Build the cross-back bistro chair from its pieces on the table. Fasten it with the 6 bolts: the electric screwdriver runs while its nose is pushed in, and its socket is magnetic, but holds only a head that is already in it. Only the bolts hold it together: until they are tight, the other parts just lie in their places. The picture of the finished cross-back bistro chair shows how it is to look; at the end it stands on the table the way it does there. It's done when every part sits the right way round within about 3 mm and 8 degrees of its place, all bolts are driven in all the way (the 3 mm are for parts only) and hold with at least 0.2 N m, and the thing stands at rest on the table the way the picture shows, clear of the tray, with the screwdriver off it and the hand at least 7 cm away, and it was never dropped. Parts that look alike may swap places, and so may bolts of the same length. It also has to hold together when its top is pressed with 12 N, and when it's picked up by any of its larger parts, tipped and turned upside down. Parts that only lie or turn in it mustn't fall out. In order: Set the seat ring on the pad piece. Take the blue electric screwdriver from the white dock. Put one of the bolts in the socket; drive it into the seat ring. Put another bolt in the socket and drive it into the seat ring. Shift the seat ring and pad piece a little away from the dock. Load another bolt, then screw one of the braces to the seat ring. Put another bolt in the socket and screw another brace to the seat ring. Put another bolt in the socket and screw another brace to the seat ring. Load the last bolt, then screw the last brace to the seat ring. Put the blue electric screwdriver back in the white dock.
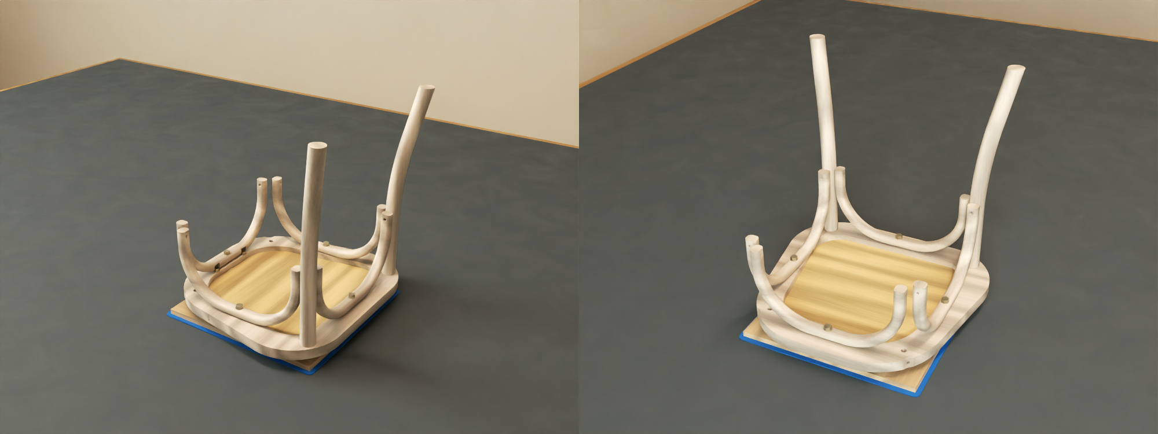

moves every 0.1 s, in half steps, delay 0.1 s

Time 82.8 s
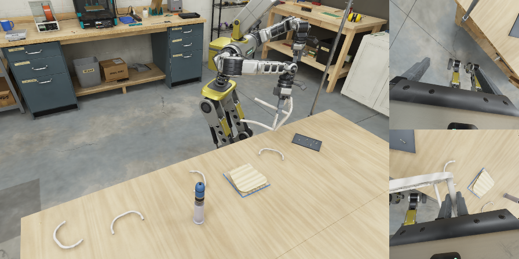C537 R607670513489594467491466406013e543608510 L663653633507600495447499415110e665612707

R503518445479464535500
R503518445480464537500
R505516445482466538500
R505516443483466540500e547498511
R505516443484468542500
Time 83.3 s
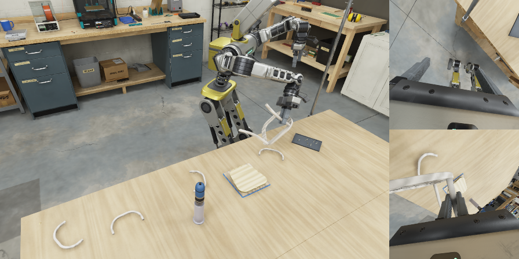C537 R608675497474579444535454418013e555608512 L663653633507600495447499415110e665612707

R503516444486470543500
R500516442487472545500e537524503
R499518441487474545500
R499522441487476547500e538534505
R499526441490478548500e536548504
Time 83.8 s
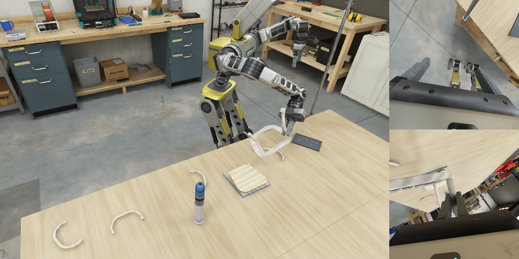C537 R609680481462556426572467439013e566612514 L663653633507600495447499416110e665611707

R501530434491482550500e533562503
R505534426491484550500e532572505
R502538425494488541500e523576504
R499538428496492529500e510574503 Le500498500
R493528447497494516500
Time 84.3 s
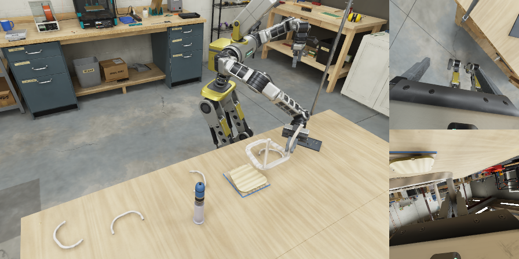C537 R609689463455531417588498452013e575628515 L663653633507600495447499415110e665613706

R491520469e493530498
R495512487
hold
hold
hold
hold
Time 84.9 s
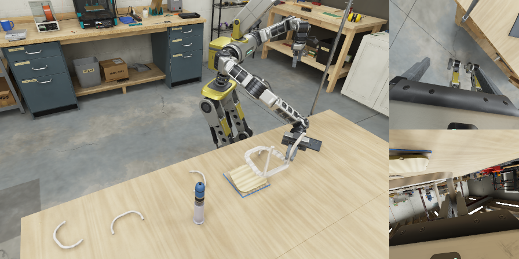C537 R608692456455529415589501454013e574636515 L663653633507600495447499415110e665611707

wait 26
R495502498499502503500
R486506492
R474514486501500504500
R458520479501502504500e470516488
R450524474500502506500
